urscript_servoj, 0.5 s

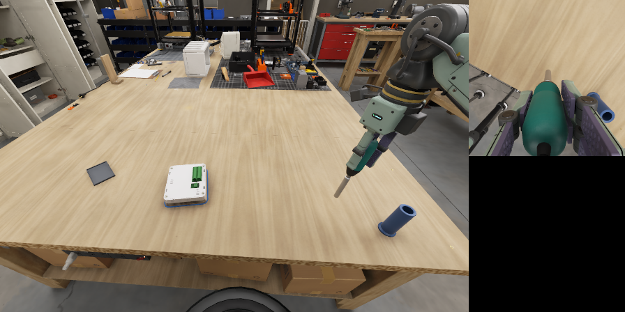R joints 93 110 -65 99 -64 109 -14, 576 -272 271, 1 4 -100, 50 -87 -3, 33. Torso joints 587. Base. Camera 240 4 565, 75 3 -66, 5 -100 0
servoj([1.6191, 1.9153, -1.1411, 1.7274, -1.1100, 1.8965, -0.2480])
rq_move(185)
set_torso([0.587])
set_base([0.000, 0.000, 0.0000])

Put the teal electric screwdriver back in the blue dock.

servoj([1.6581, 1.9433, -1.2440, 1.4370, -1.1898, 1.9264, -0.5943])
rq_move(255)
set_torso([0.589])
